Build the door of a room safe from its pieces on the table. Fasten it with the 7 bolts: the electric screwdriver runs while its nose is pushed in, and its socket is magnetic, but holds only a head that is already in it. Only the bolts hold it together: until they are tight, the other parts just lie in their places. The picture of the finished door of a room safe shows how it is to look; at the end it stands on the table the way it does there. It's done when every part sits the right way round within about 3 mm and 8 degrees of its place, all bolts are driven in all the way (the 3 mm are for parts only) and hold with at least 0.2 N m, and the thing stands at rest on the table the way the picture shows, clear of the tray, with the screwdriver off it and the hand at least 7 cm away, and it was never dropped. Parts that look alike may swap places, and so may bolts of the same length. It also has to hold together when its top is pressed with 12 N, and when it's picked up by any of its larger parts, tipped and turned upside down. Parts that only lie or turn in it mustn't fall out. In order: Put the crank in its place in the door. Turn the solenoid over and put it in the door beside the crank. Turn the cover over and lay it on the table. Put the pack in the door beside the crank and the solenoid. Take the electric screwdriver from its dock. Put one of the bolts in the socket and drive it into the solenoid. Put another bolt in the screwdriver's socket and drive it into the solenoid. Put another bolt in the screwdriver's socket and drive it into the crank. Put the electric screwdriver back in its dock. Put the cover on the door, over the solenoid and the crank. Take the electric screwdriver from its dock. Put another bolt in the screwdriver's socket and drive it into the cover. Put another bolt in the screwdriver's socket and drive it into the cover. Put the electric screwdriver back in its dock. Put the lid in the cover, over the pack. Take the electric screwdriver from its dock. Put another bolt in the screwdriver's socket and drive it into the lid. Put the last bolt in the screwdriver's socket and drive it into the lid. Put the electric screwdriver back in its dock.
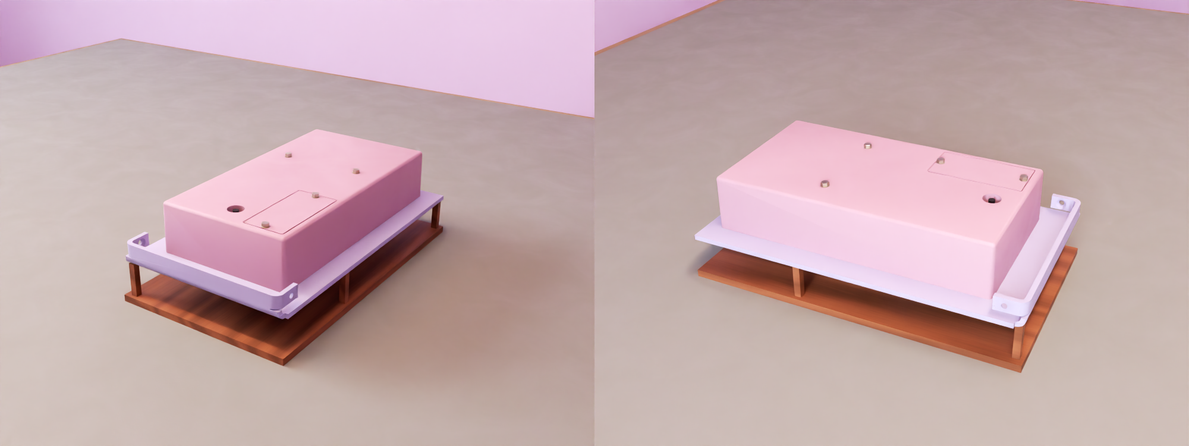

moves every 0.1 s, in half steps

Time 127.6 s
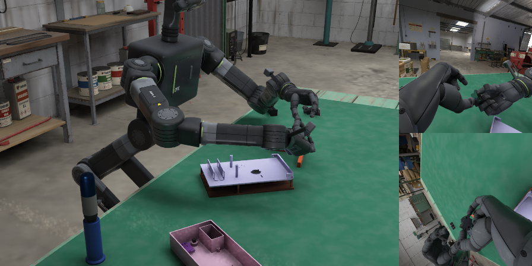C521 R585635609532484593550587498023t516521606i517573607m506544564r490542558l478541552e476620581 L585627619494553416419547536020t515477625i515429625m507457574r490460566l479461559e564650738

Ri500496499
hold
hold
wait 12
Rt501504500
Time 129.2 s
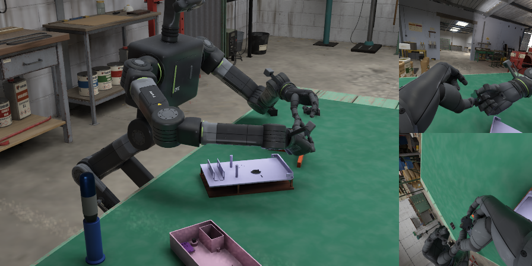C521 R585635609532484593550587498023t516521606i517573607m506544564r490542558l479541552e476620581 L585627619494553416419547536020t515477625i515429625m507457574r490460566l479461559e564650738

hold
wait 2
Rt500504499
L497500500
L496504493499498499500e496502493
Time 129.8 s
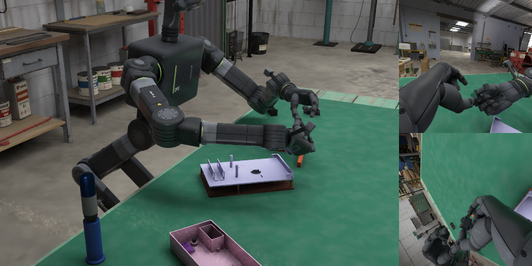C521 R585635609532484593550587498023t516521607i517573607m506544564r490542558l479541552e476620581 L585627619494553416419547536020t515477625i515429625m507457574r490460566l479461559e564650738

L493510484497496497500
L492514477497496497500
L492518474499496499500
L496514476
